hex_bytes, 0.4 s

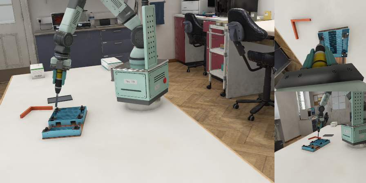R -429 398 1516, -23 97 -4, 97 24 6, 34. Camera 1347, -2 30 95, 100 6 0

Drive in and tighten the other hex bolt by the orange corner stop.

75966484A592850813FEB
